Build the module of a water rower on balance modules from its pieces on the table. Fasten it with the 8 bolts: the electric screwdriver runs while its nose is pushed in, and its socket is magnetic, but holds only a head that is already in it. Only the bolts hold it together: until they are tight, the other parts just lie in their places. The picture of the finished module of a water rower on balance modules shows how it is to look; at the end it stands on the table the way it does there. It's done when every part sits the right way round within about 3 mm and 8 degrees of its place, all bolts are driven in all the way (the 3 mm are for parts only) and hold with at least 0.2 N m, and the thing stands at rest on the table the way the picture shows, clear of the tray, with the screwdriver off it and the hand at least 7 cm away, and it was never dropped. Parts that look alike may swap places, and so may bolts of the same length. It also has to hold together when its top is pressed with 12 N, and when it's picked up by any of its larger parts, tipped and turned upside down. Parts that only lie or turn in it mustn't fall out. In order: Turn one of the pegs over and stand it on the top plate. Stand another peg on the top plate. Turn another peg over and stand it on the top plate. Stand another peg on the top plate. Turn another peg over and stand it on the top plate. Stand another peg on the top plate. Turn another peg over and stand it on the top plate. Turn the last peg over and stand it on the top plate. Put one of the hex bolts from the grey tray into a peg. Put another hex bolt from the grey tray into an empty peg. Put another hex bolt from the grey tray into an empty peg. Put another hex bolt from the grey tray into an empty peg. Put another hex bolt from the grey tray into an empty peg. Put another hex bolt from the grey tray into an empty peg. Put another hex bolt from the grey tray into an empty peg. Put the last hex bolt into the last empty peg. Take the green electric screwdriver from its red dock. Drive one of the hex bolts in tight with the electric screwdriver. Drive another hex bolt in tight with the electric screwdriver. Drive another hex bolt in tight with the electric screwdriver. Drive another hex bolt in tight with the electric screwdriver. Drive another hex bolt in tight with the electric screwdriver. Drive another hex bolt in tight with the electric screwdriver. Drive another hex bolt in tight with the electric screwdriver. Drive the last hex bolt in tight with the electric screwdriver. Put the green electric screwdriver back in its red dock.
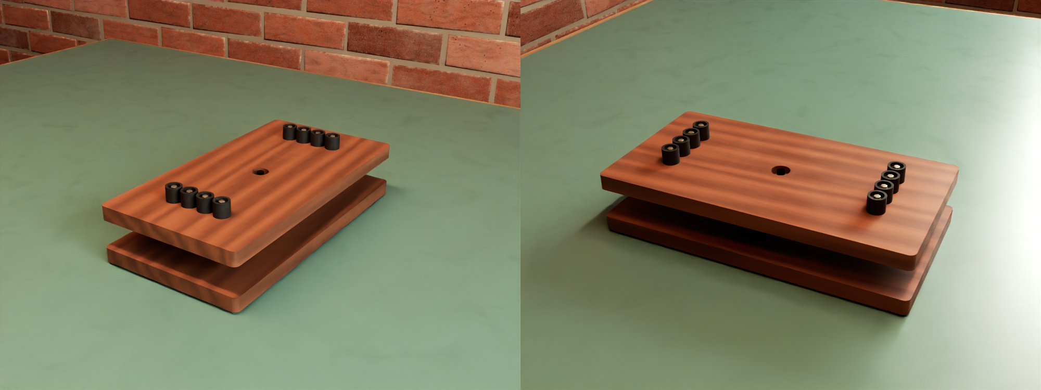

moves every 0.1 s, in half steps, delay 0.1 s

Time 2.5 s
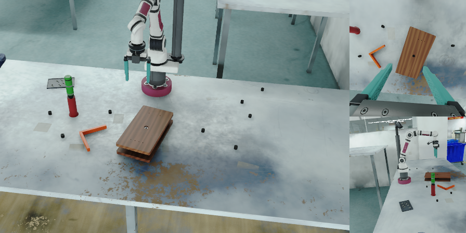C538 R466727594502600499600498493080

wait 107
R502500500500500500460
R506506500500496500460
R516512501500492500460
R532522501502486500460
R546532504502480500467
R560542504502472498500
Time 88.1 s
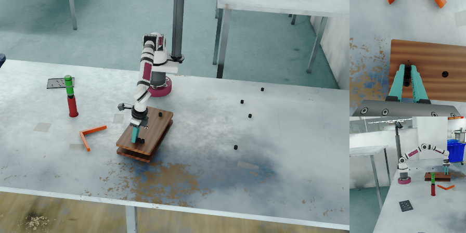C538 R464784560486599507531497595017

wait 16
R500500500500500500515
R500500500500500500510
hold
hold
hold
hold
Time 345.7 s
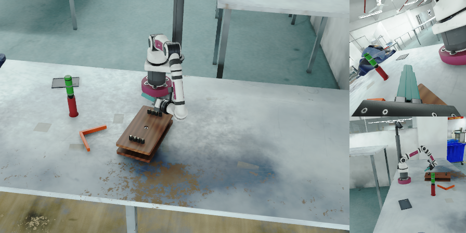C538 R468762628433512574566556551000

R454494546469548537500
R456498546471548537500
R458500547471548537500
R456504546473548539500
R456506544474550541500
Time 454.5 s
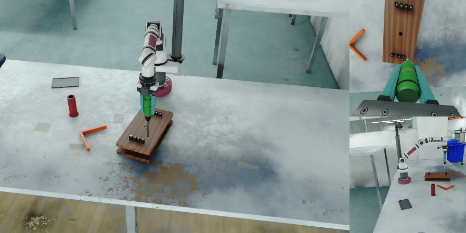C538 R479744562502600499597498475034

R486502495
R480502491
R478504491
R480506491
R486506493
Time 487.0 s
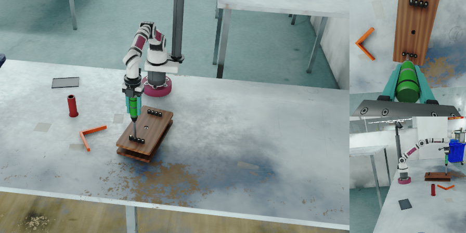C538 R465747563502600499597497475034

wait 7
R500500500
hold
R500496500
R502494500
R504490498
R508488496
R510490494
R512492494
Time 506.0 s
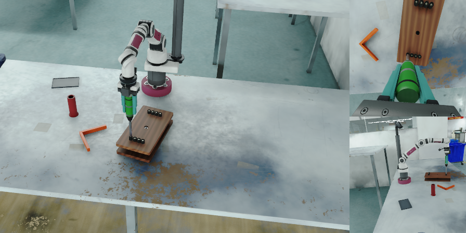C538 R460747564502600499597498475034

hold
hold
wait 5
R500500500
R500502500
R500504500
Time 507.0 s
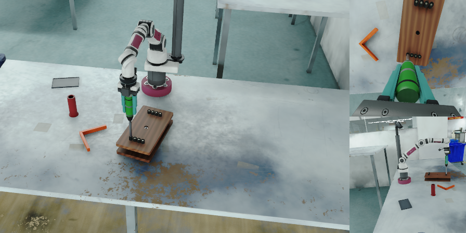C538 R460747564502600499597498475034

R500506500
R500508500
R500508500
R500508500
R500508500
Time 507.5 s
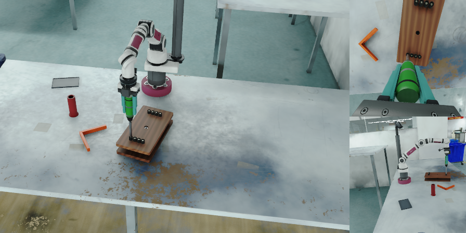C538 R460748564502600499597498475034

R500508500
R500508500
R500508500
hold
R500508500
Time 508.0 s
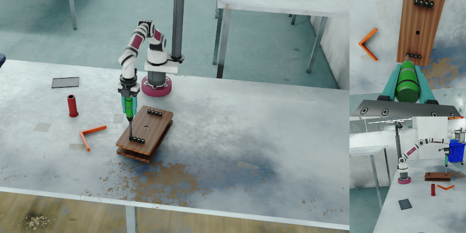C538 R460748564502600499597498475034

hold
R500508500
R500508500
hold
hold
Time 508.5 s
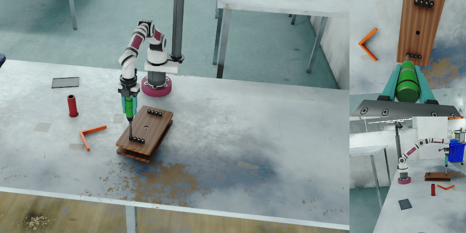C538 R460748564502600499597498475034

hold
hold
hold
hold
hold
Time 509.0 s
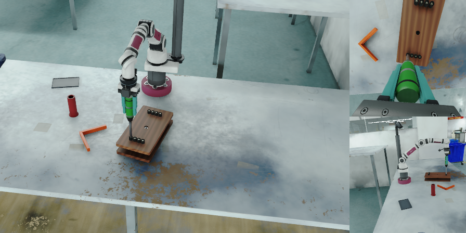C538 R460748564502600499597498475034

R500508500
hold
hold
hold
R500508500
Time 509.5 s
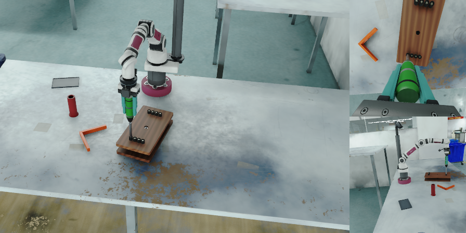C538 R460748564502600499597498475034

hold
hold
R500508500
hold
hold
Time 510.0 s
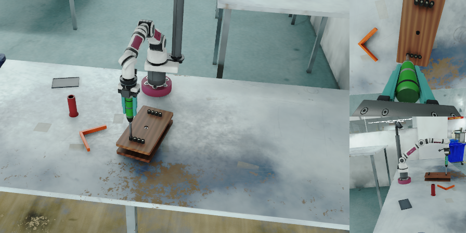C538 R460749564502600499597498475034

hold
R500508500
hold
hold
hold
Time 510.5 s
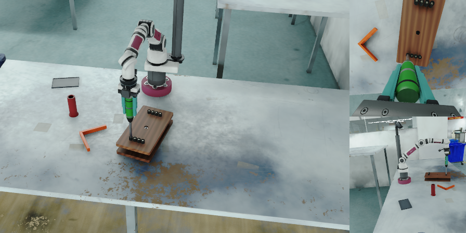C538 R460749564502600499597498475034

R500508500
hold
hold
R500508500
hold
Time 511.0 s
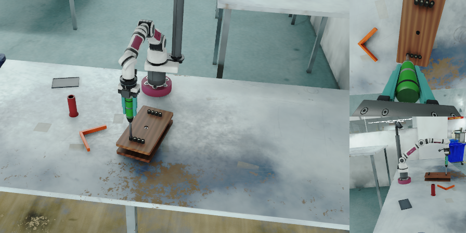C538 R460749564502600499597498475034

hold
R500508500
hold
hold
hold
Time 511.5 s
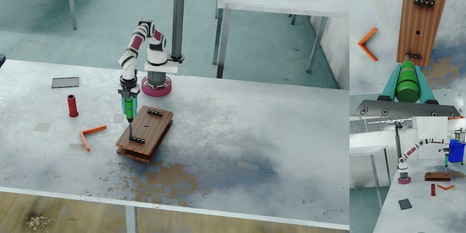C538 R460749565502600499597498475034

R500508500
hold
R500508500
hold
hold
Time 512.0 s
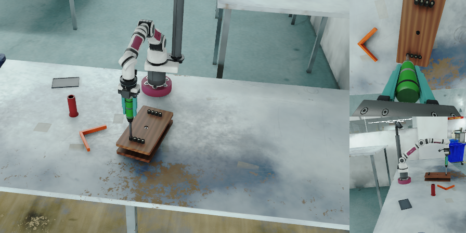C538 R460749565502600499597498475034

hold
hold
hold
hold
hold
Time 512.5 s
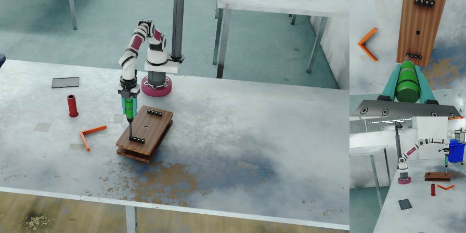C538 R460749565502600499597498475034

hold
hold
R500508500
hold
hold
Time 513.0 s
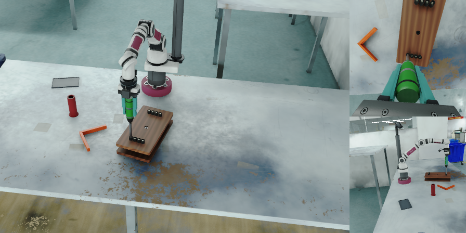C538 R460750564502600499597498476034

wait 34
R500506500
R500504500
R500498500
R498492500
R496486504
R490478510
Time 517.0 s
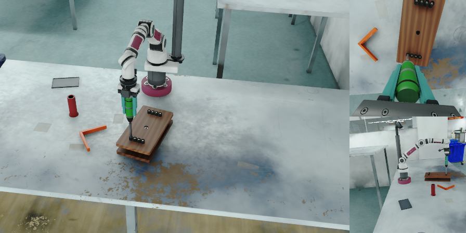C538 R460749564503600499597497475034

R475474521502500500500
R459478531
R444478542504500498500
R430478552
R418476559504500498500
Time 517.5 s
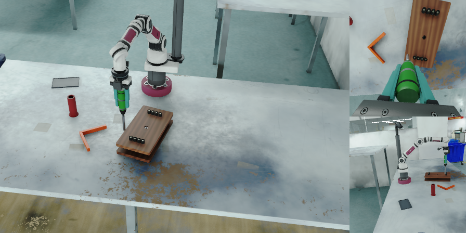C538 R450743572504600500597497475034

R412478563
R410478565504500500500
R410478567
R412480567502500500500
R413482569
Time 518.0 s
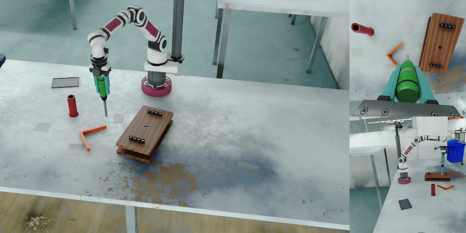C538 R427737589505600502597496475034

R415482571
R417482573
R419484571500500502500
R419486569
R420486567498500502500
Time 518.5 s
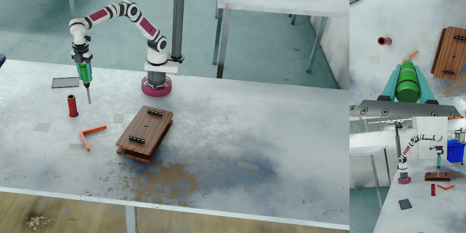C538 R406733607505600501597496475034

R415486569
R418488567498500504500
R424494563
R438504550498500504500
R455516534
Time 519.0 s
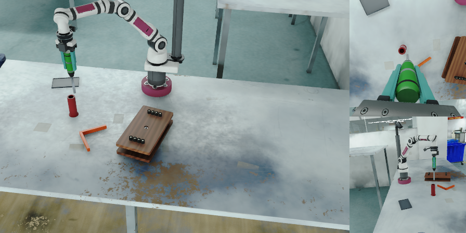C538 R386731624504600499597496475034

R473532521
R490546510500500502500
R500556502
R502560498
R502562496
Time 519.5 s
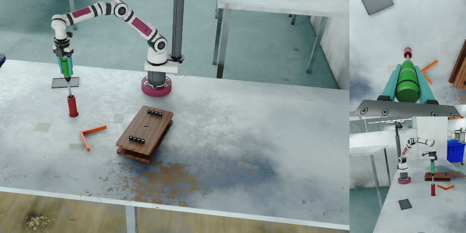C538 R381743628502600498597497475034

R500564498
R500562500
R500556500
R500544500
R502536500
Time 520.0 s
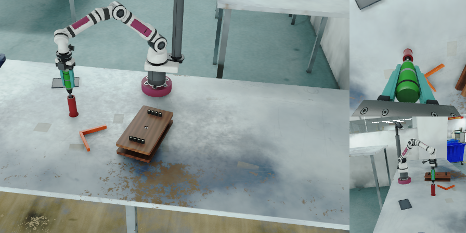C538 R381759627502600498597497475034

R502528502
R502520500
R500514500
R498510500
R498506500
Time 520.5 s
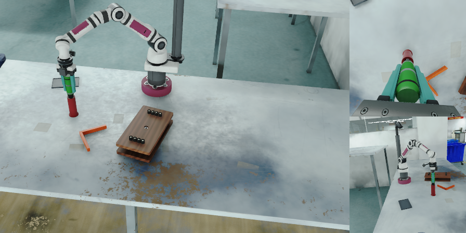C538 R381765627502600498597497475034

R500502500
R500500500
R500500500
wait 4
R500498500500500500525
R500500500
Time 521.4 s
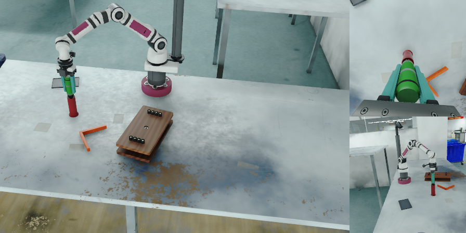C538 R381766628502600498597497475034

hold
R500502500
hold
hold
hold
R500496500
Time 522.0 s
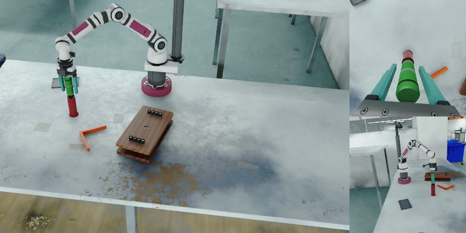C538 R381766627502600498597497475059

R500488500
R500476500
R500464500
R500450500
R500438500
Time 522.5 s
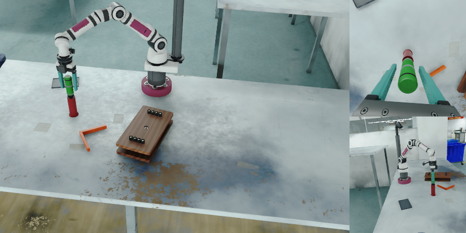C538 R381760628502600498597497475059

R500432500
R500430500
R500438500
R500446500
R500460500
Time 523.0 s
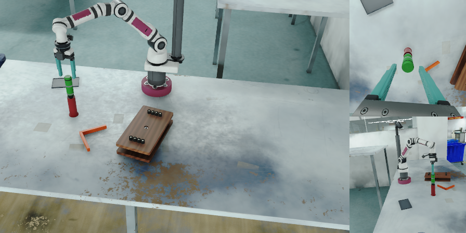C538 R381743628502600498597498475059

R500474500
R500486500
hold
hold
hold
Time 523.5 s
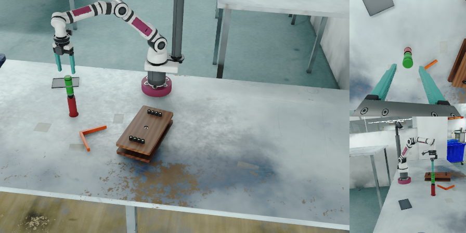C538 R381738628502600499597497475059

hold
hold
hold
hold
hold
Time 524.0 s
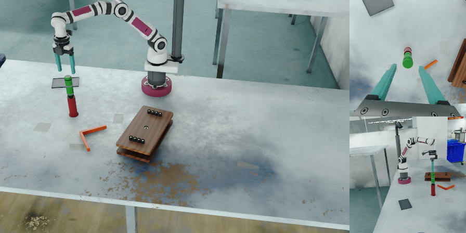C538 R381738628502600499597497475059

hold
hold
hold
hold
hold
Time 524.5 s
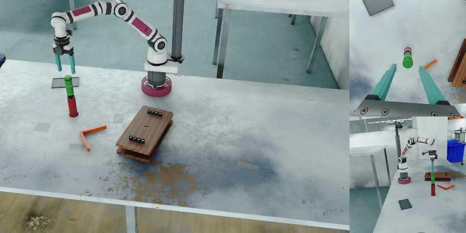C538 R381738628502600499597497475059

done
